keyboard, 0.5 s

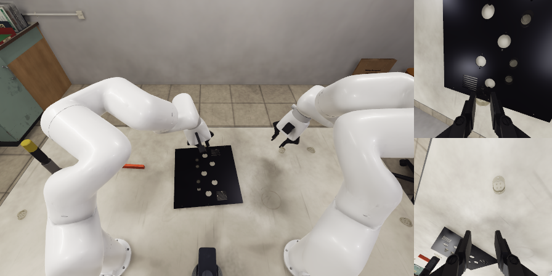R 330 687 593, -30 95 -1, 66 20 -73, 39. L -17 715 585, 28 96 1, -93 28 -23, 24. Camera 806, 0 75 66, 100 0 0

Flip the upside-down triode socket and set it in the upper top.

R> d43 f46 w23 i1 q9 l14 L> f36 w3 i1 e6 j6 x11
